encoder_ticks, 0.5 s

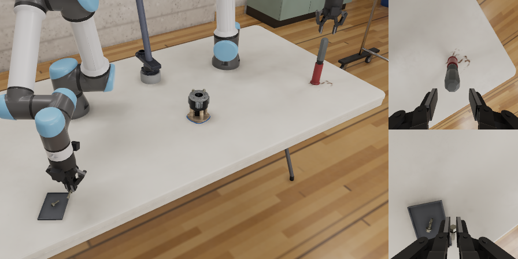R joints -32 19 108 123 90 11, 581 -586 76, -7 5 -100, 68 73 -1, 9. L joints -50 -4 104 99 90 -88, 454 685 282, 1 0 -100, 61 80 0, 50. Camera 1531 -727 985, -66 43 -61, 54 84 1
1685,2270,3280,3447,3070,2174,9,1476,1997,3231,3179,3072,1051,50

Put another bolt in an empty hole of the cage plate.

1788,2252,3237,3208,3043,2233,0,1475,1997,3231,3179,3072,1051,50
